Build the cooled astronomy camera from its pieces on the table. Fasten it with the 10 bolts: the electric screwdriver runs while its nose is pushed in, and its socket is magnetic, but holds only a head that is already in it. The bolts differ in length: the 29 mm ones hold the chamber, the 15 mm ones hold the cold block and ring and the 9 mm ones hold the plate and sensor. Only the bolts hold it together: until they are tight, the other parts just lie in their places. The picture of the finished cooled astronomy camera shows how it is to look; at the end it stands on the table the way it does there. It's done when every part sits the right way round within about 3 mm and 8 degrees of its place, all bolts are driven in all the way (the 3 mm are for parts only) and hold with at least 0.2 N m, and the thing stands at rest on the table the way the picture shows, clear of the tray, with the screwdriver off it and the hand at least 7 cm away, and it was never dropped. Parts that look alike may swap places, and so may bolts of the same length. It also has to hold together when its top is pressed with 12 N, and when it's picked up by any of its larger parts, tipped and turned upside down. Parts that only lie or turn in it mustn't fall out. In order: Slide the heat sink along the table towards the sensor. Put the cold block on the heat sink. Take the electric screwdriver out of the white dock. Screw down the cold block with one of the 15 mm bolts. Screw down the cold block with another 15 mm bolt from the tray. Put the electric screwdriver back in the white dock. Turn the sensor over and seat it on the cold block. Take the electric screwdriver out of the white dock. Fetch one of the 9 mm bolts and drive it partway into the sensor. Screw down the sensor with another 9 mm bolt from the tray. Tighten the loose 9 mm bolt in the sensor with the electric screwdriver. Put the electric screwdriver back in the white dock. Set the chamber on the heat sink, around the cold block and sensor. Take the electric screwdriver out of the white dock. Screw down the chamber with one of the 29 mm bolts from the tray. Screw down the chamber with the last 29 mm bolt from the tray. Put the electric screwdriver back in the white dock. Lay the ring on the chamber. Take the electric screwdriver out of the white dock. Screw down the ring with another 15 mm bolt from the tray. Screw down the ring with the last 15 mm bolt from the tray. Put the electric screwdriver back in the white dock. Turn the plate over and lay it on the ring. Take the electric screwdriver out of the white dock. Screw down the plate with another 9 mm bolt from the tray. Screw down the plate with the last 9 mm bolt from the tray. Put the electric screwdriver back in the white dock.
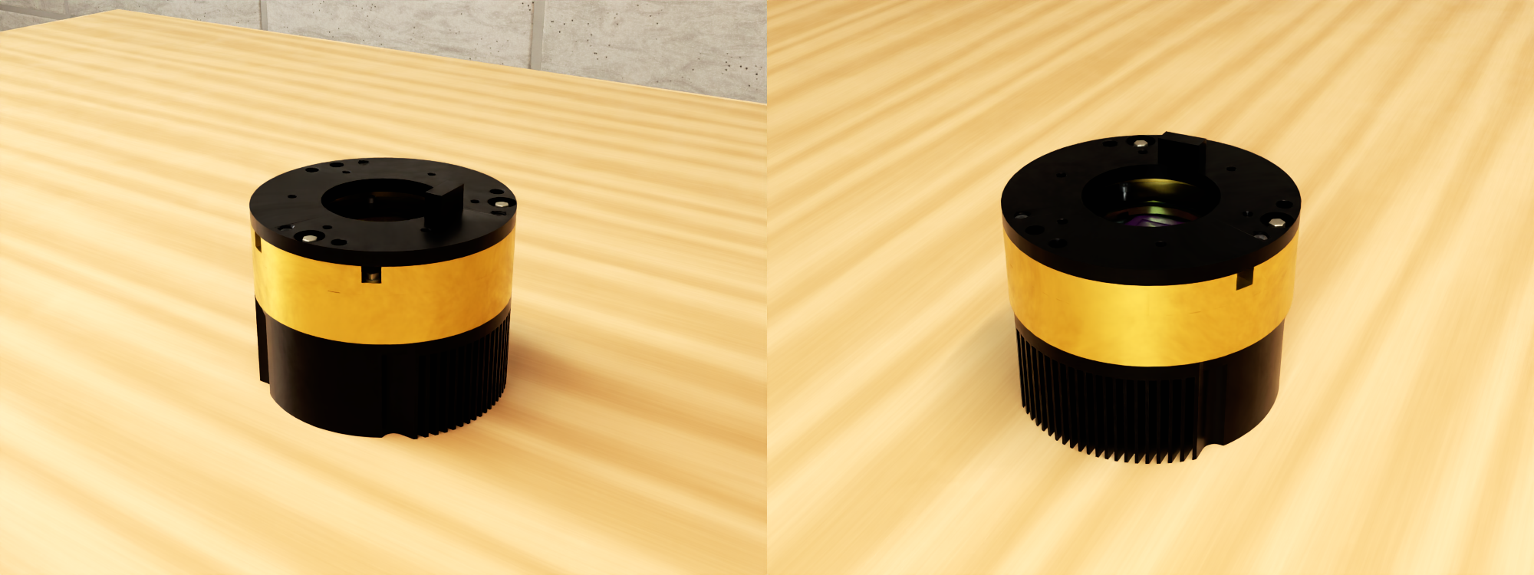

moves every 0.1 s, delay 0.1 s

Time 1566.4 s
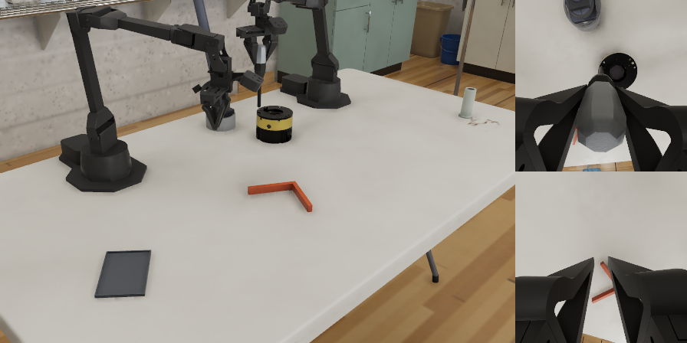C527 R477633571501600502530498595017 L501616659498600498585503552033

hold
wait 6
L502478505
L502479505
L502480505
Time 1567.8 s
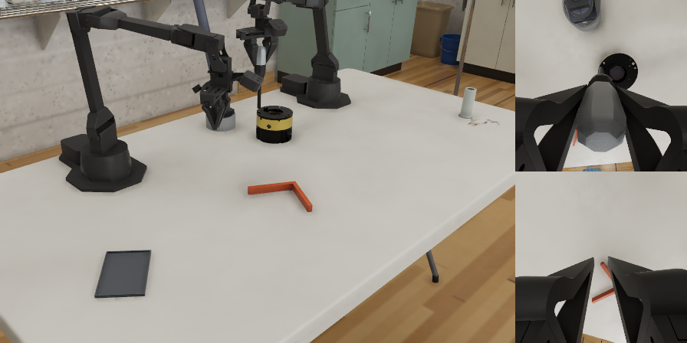C527 R477633571501600502530498595017 L501618659498600498585503552033

L502481505
hold
hold
hold
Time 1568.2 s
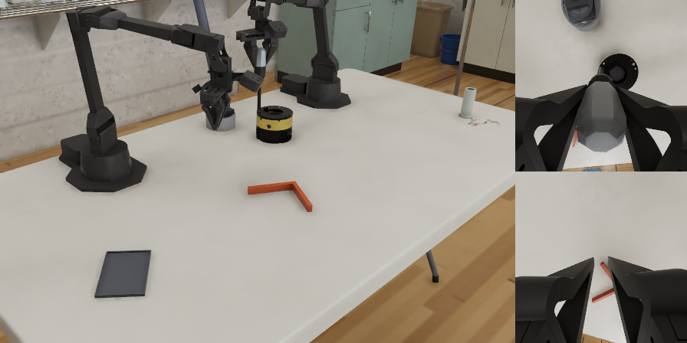C527 R477633571501600502530498595017 L501619659498600498586503552033

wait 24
L502478504
hold
L502479504
L502480505
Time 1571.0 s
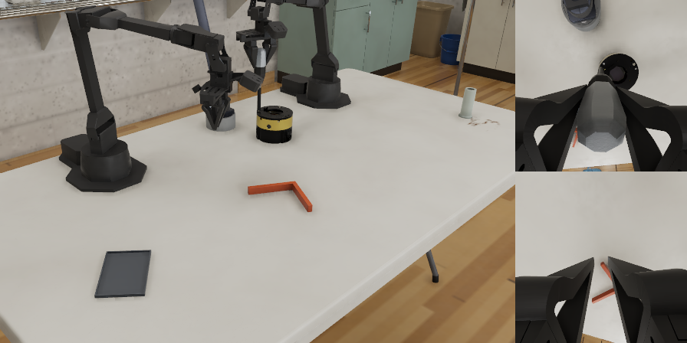C527 R477633571500600502530498595017 L501619659498600497586503552033

L502480505
L502480505
L502479505
L502479505
